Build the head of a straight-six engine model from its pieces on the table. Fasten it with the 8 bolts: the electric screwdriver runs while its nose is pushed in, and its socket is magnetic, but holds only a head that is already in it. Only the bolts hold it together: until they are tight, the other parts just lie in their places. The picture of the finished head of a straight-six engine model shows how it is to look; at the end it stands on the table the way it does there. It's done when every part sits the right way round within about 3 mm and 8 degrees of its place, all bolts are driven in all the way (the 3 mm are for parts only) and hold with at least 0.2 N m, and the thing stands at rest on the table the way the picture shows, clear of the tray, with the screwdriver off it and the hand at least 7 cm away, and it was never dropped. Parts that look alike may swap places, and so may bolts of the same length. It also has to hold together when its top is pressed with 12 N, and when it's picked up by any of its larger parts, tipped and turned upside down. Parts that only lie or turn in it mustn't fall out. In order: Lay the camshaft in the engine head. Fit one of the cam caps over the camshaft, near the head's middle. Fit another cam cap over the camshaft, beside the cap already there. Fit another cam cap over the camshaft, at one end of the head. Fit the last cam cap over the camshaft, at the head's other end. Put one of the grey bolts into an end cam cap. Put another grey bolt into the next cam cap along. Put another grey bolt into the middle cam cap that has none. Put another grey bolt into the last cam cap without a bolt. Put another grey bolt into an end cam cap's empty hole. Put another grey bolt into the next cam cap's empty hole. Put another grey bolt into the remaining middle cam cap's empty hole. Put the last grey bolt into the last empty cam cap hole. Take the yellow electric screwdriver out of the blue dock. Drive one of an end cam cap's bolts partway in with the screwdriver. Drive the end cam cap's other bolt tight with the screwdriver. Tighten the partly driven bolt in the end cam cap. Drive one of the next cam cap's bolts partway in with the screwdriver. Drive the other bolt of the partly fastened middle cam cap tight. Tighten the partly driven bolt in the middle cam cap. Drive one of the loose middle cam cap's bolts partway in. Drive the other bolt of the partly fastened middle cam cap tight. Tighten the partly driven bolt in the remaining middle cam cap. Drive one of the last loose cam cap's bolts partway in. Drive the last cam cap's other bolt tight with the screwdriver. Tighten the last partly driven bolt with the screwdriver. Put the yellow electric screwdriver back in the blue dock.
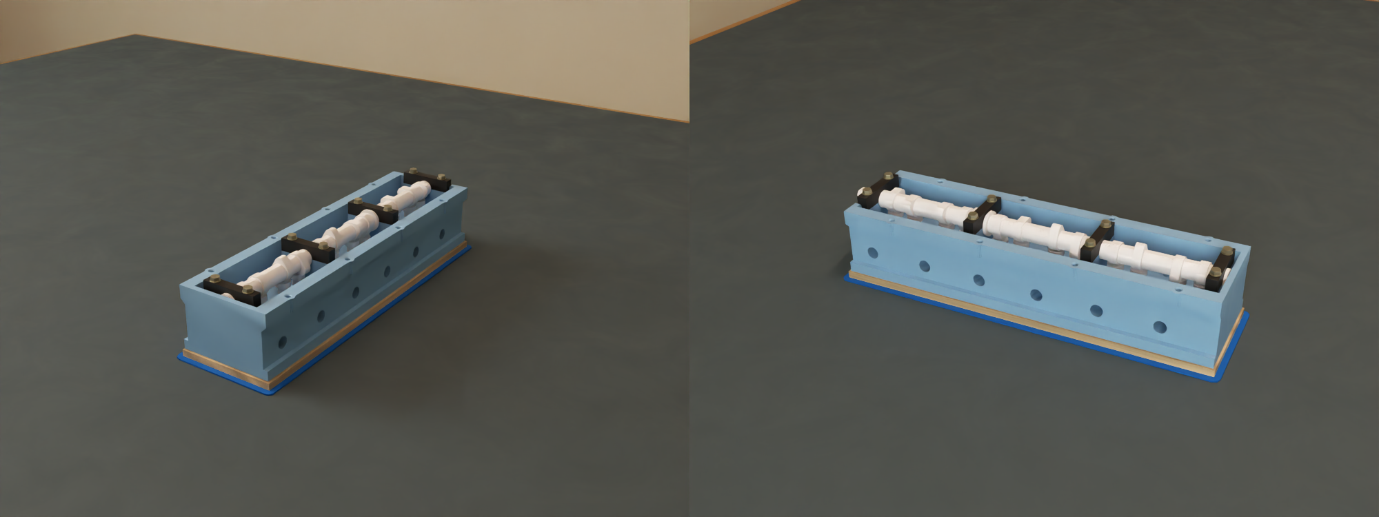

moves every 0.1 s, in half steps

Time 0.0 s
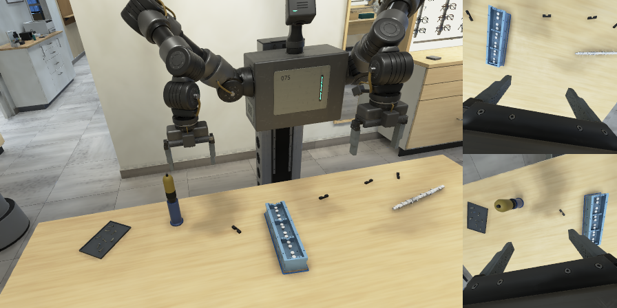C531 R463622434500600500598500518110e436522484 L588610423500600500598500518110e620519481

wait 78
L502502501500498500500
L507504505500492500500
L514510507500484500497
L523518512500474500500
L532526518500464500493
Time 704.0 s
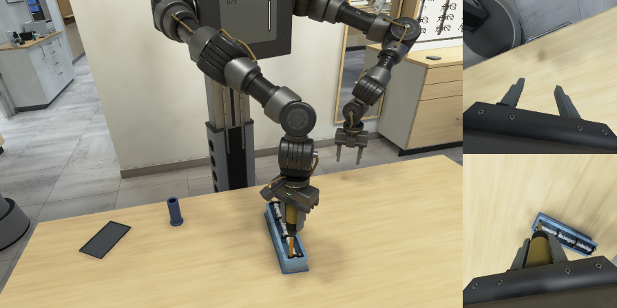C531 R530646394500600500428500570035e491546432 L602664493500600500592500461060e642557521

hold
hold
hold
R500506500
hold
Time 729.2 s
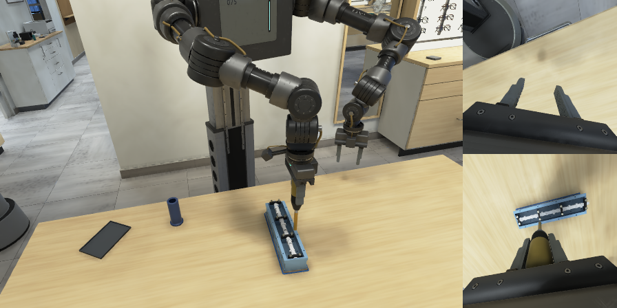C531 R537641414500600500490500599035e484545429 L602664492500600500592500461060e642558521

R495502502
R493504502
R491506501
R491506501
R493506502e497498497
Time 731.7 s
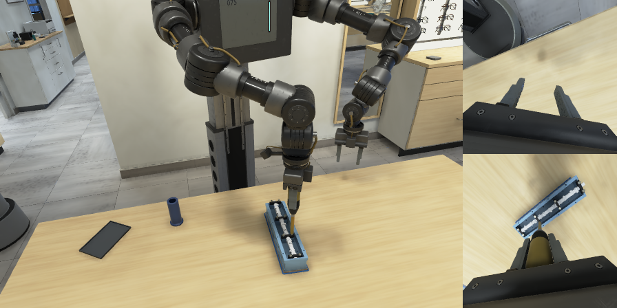C531 R534645414500600500531500595035e481550429 L602664492500600500592500461060e642558521

R500498500500460500500
R500498500499460502500
R500498500499462502500
R499498502500466500500
R499498502500480500500
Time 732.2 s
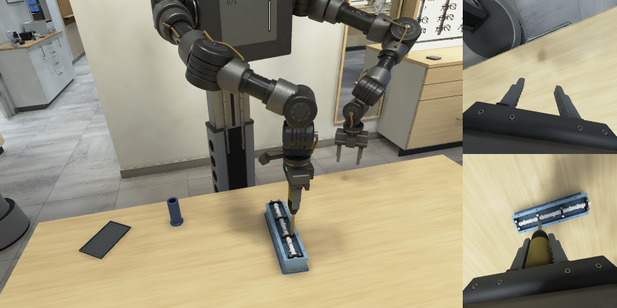C531 R535645414499600500496500600035e483547429 L602664493500600500592500461060e642557521

hold
hold
hold
hold
hold
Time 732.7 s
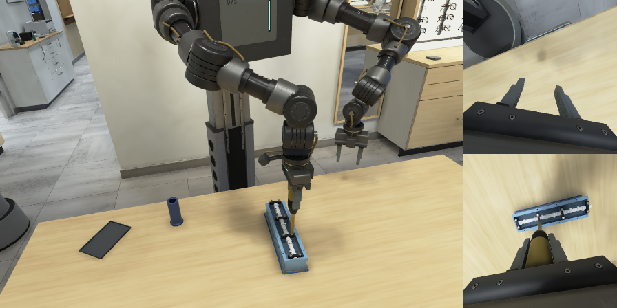C531 R535645414500600500490500599035e483547429 L602664492500600500592500461060e642557521

hold
hold
hold
hold
hold
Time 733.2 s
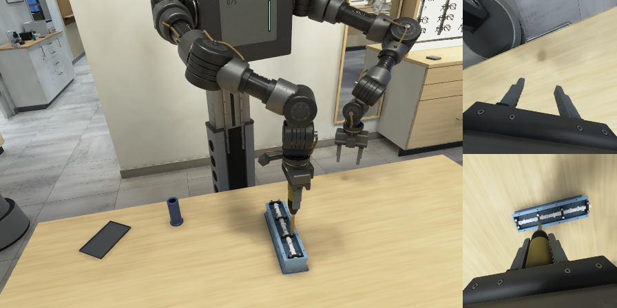C531 R535645414500600500490500599035e483547429 L602664492500600500592500461060e642557521

hold
hold
R500502500
R500504500
R499506502
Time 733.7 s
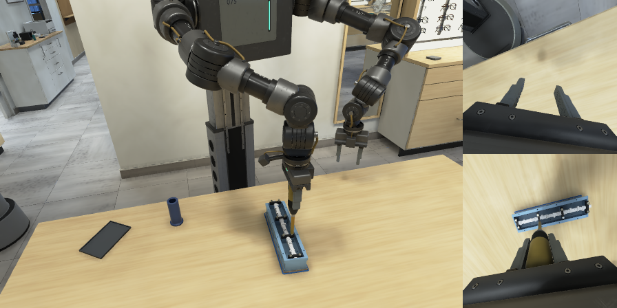C531 R535645414499600500490500599035e483547429 L602664493500600500592500461060e642557521

hold
hold
R500506500
hold
hold
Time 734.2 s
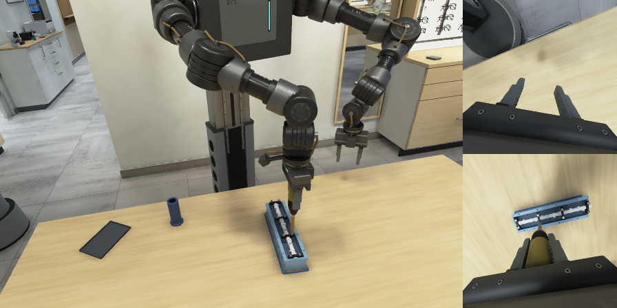C531 R535645414499600500490500599035e484548429 L602664493500600500592500461060e642557521

hold
hold
hold
R498506499
hold
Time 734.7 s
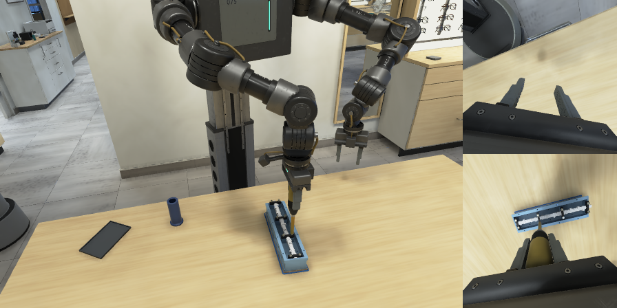C531 R535645414499600500490500599035e484548429 L602664493500600500592500461060e642557521

hold
hold
hold
hold
hold
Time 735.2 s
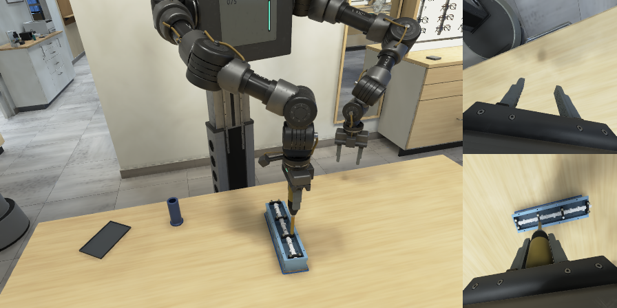C531 R535645414499600500490500599035e483548429 L602664493500600500592500461060e642557521

R499506502
hold
hold
R500506500
hold
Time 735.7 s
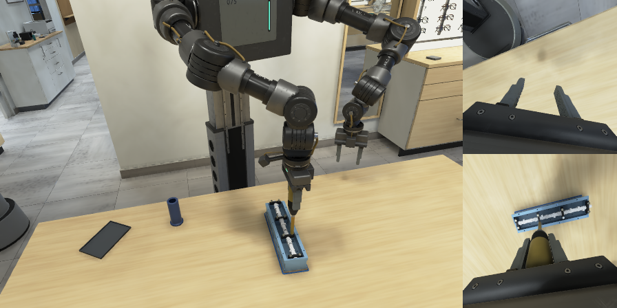C531 R535645414499600500490500599035e484548429 L602664493500600500592500461060e642557521

R500508500
hold
hold
hold
hold
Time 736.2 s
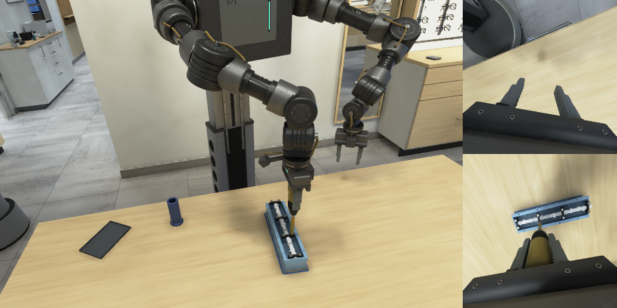C531 R535646414499600500490500599035e484548429 L602664493500600500592500461060e642557521

R499506502
hold
hold
hold
hold
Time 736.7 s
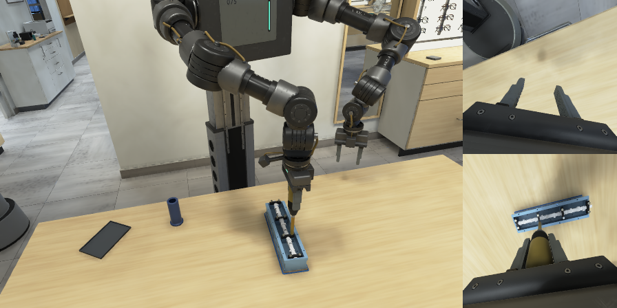C531 R535646414499600500490500599035e484548429 L602664493500600500592500461060e642557521

hold
R500506500
hold
hold
R499508502
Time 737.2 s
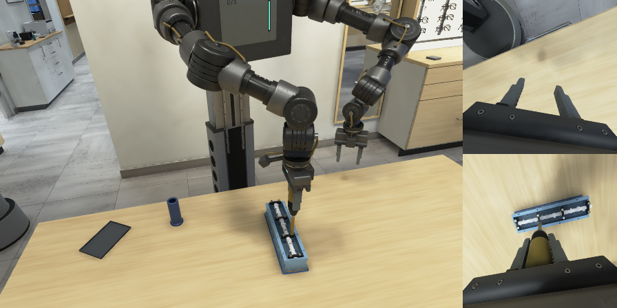C531 R535646414499600500490500599035e484548429 L602664493500600500592500461060e642557521

hold
hold
hold
hold
hold
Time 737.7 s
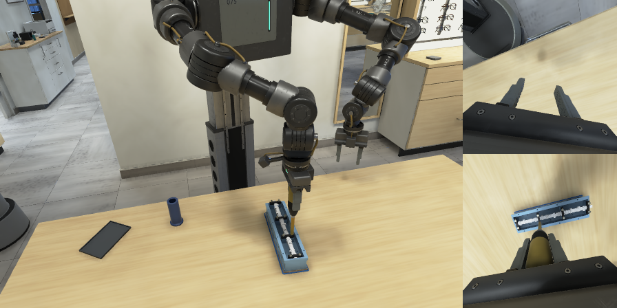C531 R535646414499600500490500599035e484548429 L602664493500600500592500461060e642557521

hold
hold
R500508500
hold
R499506502
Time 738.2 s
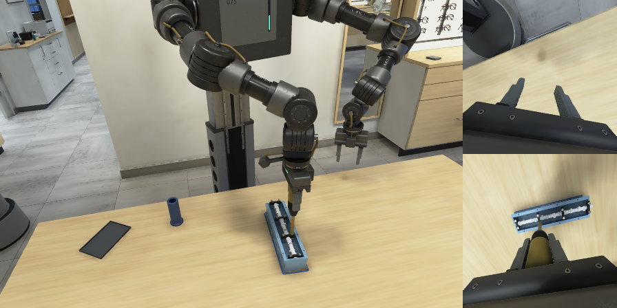C531 R535646414499600500490500599035e484548430 L602664493500600500592500461060e642557521

R499506502
hold
hold
hold
R500508500
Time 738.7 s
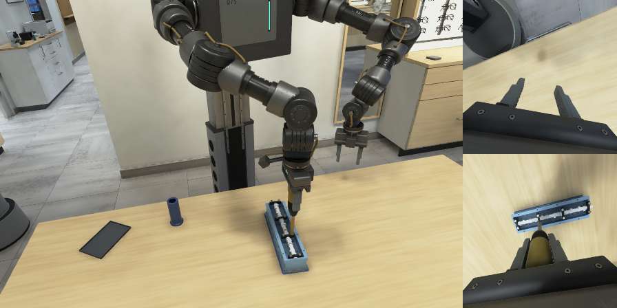C531 R535646414499600500490500599035e484548430 L602664493500600500592500461060e642557521

hold
hold
R499506502
hold
hold
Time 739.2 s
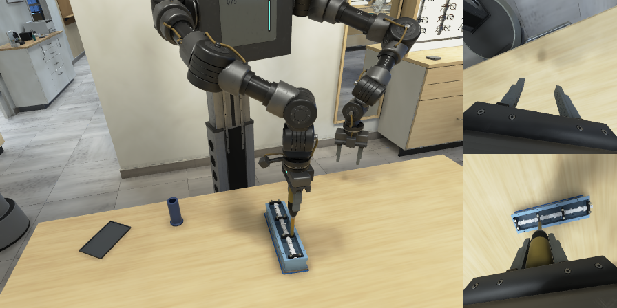C531 R535647414499600500490500599035e484549430 L602664493500600500592500461060e642557521

hold
hold
hold
hold
hold
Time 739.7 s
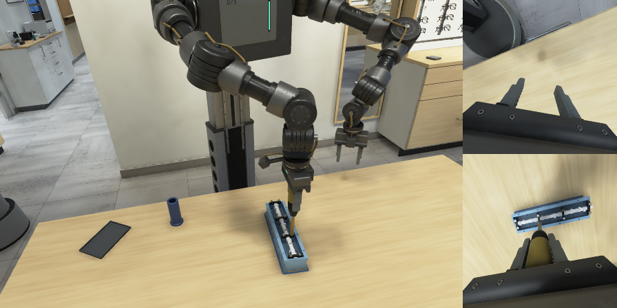C531 R535647414499600500489500599035e484549430 L602664493500600500592500461060e642557521

hold
R499504502
R499502502
R499500502
R499500502
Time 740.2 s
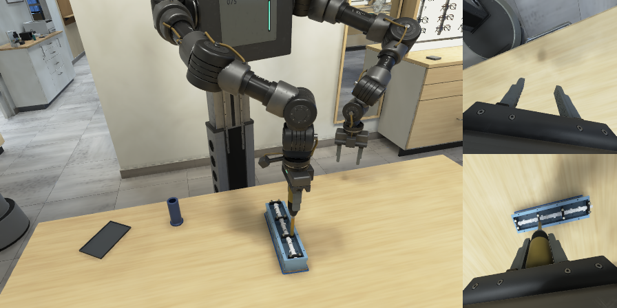C531 R535646414499600500490500599035e484548429 L602664493500600500592500461060e642557521

R499500502
hold
hold
hold
hold
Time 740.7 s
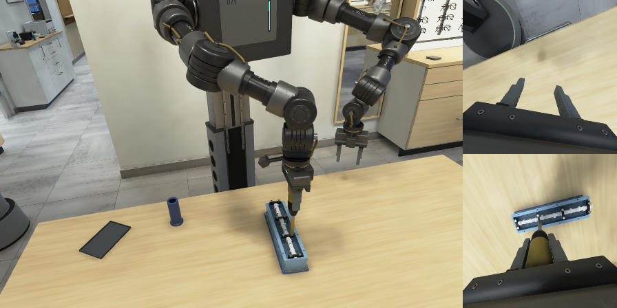C531 R535646414499600500490500599035e483548429 L602664493500600500592500461060e642557521

hold
hold
hold
hold
hold
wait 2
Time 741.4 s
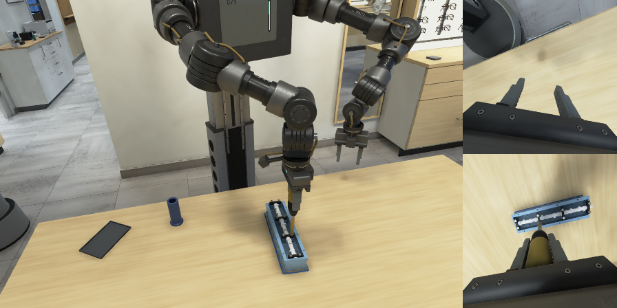C531 R535646414499600500490500599035e483548429 L602664493500600500592500461060e642557521

hold
R500498500
R500496500
R500490500
R497486501
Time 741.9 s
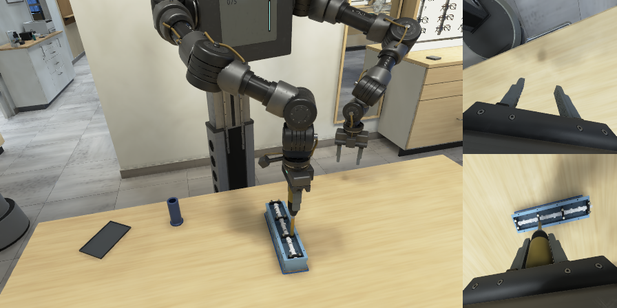C531 R535646414499600500490500599035e483548429 L602664492500600500592500461060e642557521

R496484501
R492488499
R490492499
R488496498
R490498499
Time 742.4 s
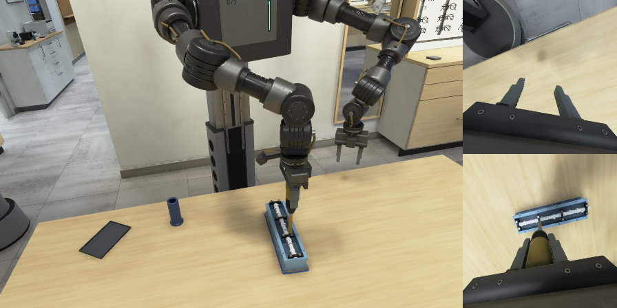C531 R533644414499600500490500599035e481547428 L602664492500600500592500461060e642557521

R489498500
R489498500
R489498500
R489498500
R490498499
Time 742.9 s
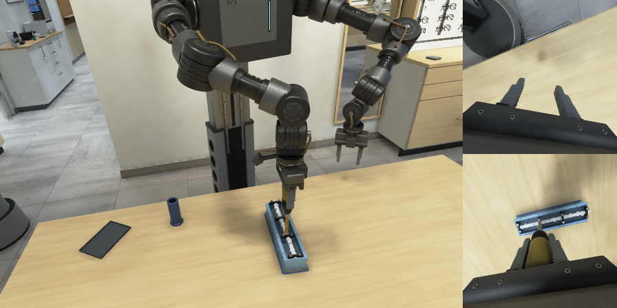C531 R530644414499600500490500599035e478547427 L602664493500600500592500461060e642557521

R490500499
R492500499
R493502502
R497502501
R499502502
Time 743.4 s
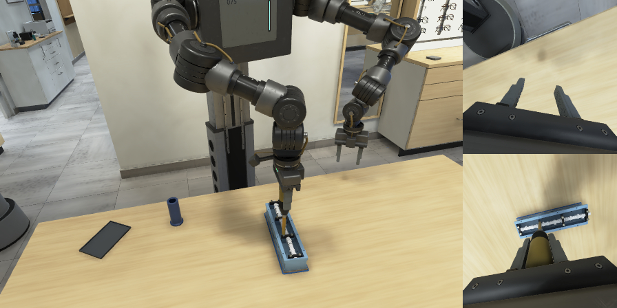C531 R528645413499600500490500599035e476547426 L602664492500600500592500461060e642557521

R500502500
hold
hold
hold
hold
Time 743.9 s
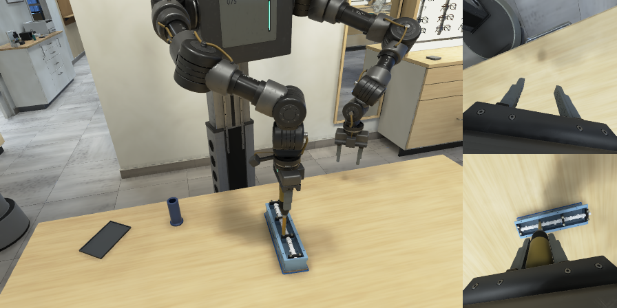C531 R528645413499600500490500599035e476547426 L602664493500600500592500461060e642557521

hold
hold
hold
hold
hold
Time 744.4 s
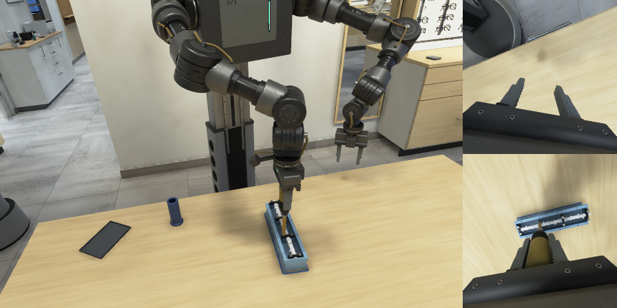C531 R528645413499600500490500599035e476547426 L602664493500600500592500461060e642557521

hold
hold
hold
hold
hold
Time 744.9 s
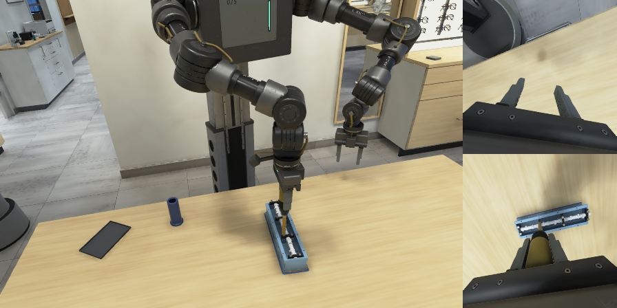C531 R528645413499600500490500599035e476547426 L602664493500600500592500461060e642557521

hold
R500500500
R500498500500494500500
R497496501500486500500
R499494502500474500500
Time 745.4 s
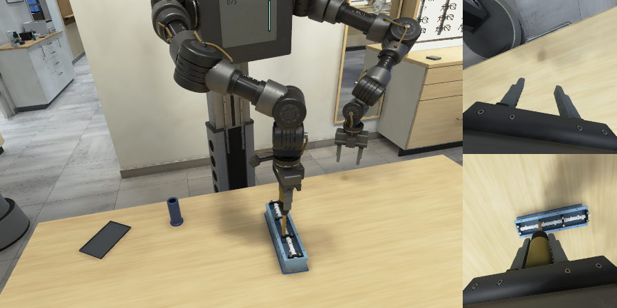C531 R528645413499600500487500599035e476547426 L602664492500600500592500461060e642557521

R500492500500464500500
R502494501500462500500e505482498
R500496500500468500500
R500500500500478500500
R501500498
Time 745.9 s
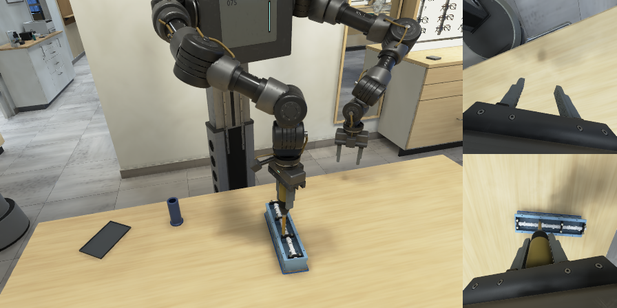C531 R528644413499600500458499591035e477544426 L602664492500600500592500461060e642558521

R498504499500496500500
hold
R499502502
hold
hold
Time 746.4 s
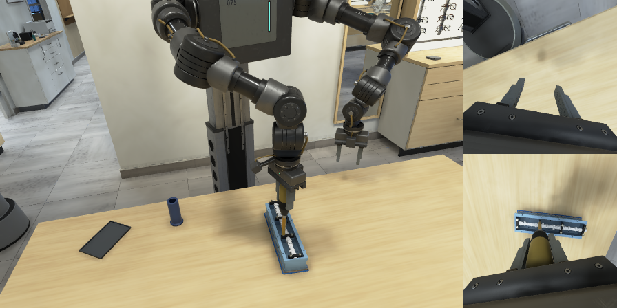C531 R528645413499600500456500590035e477544426 L602664493500600500592500461060e642558521

R500502500
hold
hold
hold
hold
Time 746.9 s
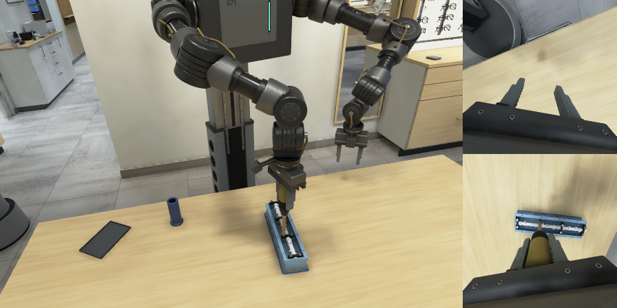C531 R528645413499600500456499590035e478545426 L602664493500600500592500461060e642558521

hold
hold
hold
hold
hold
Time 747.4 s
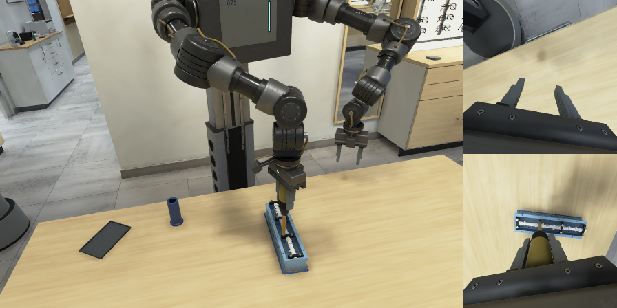C531 R528645413499600500456499590035e478545426 L602664493500600500592500461060e642558521

hold
hold
hold
hold
R498500499
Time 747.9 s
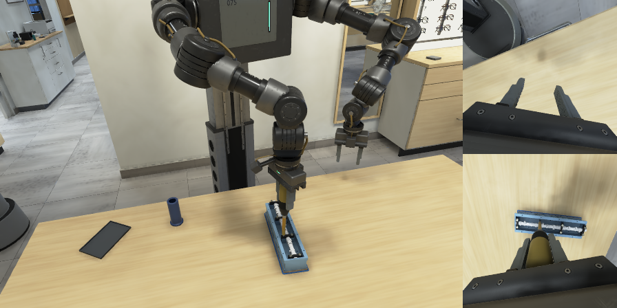C531 R528645413499600500456499590035e478545426 L602664493500600500592500461060e642558521

R498498499500496500500
R498496499500490500500
R500494500500480500500
R500492500500468500500
R500494500500462500500
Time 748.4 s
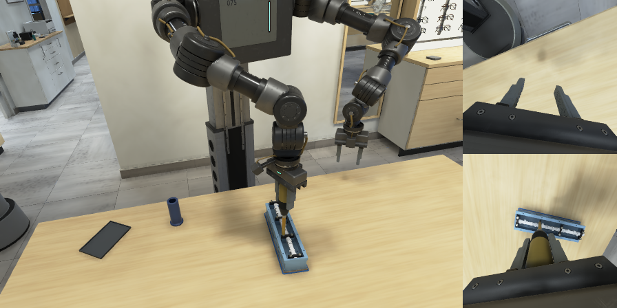C531 R528644413499600500444499583035e478543426 L602664492500600500592500461060e642558521

R499496502500466500500
R499500502500474500500
R502502501500484500500
hold
R499502502
